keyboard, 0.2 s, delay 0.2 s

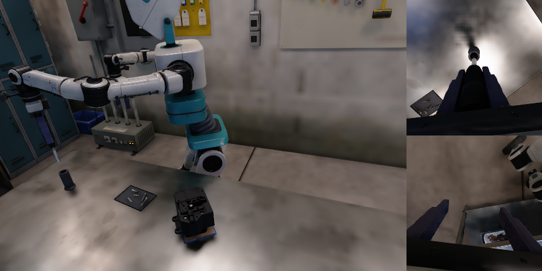R -516 525 1390, 0 100 -1, 73 0 -68, 99. L -661 452 894, -1 100 0, -53 0 85, 33. Base. Camera 703, -4 48 87, 100 9 0

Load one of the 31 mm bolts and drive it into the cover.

L> x32
